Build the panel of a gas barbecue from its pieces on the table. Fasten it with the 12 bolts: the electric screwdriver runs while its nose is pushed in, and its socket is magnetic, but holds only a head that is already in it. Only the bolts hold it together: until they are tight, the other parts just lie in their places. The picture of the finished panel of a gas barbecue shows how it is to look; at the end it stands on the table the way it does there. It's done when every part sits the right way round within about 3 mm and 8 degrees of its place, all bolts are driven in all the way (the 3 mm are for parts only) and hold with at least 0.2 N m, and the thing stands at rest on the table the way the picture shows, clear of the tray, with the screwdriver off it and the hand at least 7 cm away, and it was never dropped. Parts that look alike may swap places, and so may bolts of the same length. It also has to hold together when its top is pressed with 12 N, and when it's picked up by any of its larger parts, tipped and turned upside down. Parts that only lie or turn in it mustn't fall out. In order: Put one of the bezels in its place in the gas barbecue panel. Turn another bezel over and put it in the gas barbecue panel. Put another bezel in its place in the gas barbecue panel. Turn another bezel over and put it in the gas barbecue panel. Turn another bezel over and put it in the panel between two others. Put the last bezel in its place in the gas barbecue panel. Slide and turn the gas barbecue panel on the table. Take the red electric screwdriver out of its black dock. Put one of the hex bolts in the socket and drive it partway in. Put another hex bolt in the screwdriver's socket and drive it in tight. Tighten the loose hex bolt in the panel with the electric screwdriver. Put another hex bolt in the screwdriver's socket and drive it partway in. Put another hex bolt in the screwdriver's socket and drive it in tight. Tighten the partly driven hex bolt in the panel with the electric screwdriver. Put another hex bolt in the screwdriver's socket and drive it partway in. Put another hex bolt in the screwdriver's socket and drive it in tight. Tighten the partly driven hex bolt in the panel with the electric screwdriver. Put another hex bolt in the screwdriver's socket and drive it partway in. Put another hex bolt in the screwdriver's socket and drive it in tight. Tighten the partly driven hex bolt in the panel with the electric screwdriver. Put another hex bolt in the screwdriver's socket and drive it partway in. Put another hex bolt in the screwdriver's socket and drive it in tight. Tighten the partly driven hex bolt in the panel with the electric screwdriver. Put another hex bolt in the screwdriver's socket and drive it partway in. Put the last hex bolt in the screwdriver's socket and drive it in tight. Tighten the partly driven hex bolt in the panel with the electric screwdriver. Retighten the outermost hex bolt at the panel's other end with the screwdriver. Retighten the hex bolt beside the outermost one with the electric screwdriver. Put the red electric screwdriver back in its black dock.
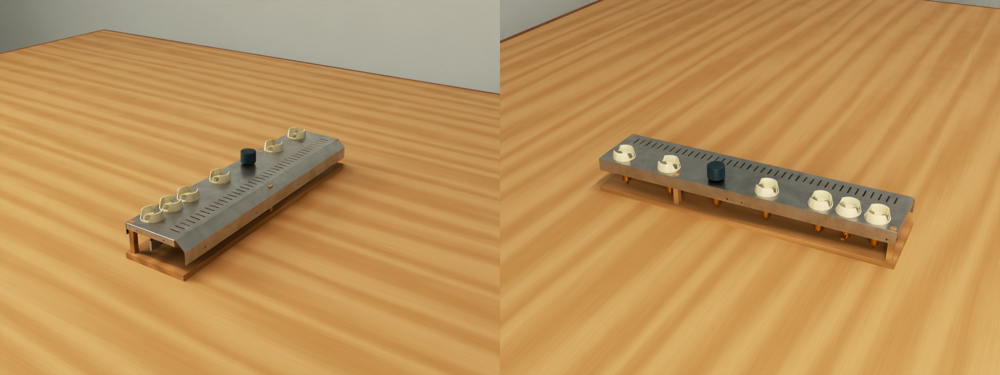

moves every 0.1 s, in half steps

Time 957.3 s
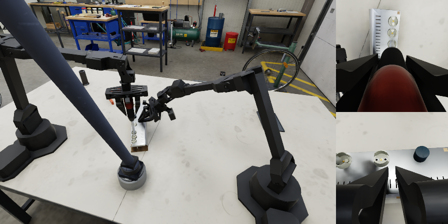C538 R469632404429569491490502599008 L465606383504600496400503491035

hold
L497510500
hold
L498510501
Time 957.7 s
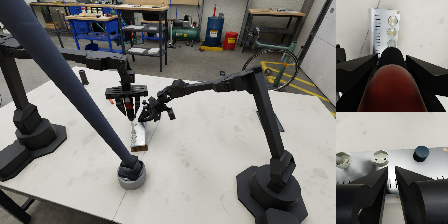C538 R469632404429569491490502599008 L465606383503600496400503491035

L497510500
hold
R508528494498498494500
L497510500
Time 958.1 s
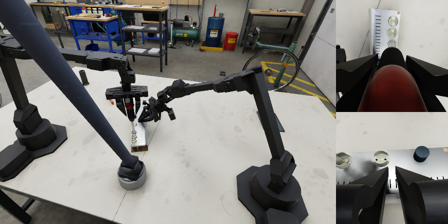C538 R469632404429569491490502599008 L465606383503600496400503491035

hold
hold
L498510501
hold
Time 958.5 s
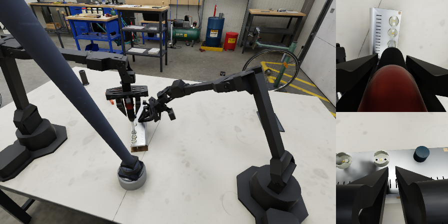C538 R469632404429569491490502599008 L465606383503600496401503489035

hold
L497512500
hold
hold
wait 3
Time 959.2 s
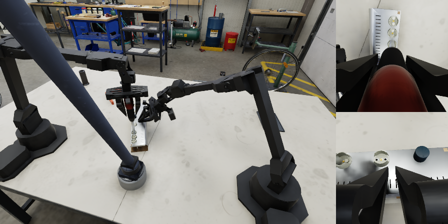C538 R469632404429569491490502599008 L465606383503600496401503490035

hold
hold
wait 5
L500500500500500500500
L502474499500500493500
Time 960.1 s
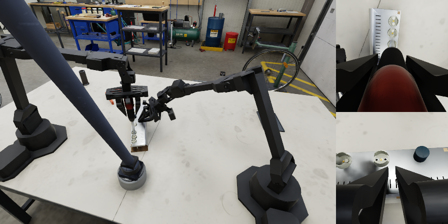C538 R469632404429569491490502599008 L465606383503600496401503490035

L504456499500500490500
L504448499
L504444499500500490500
L504436499
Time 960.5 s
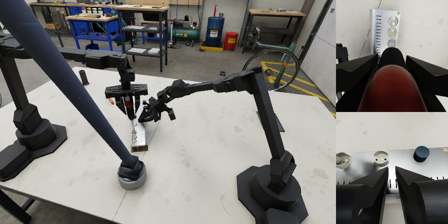C538 R469632404429569491490502599008 L465605383504600496401503490035

L503434498
L503434498
L502440499
hold
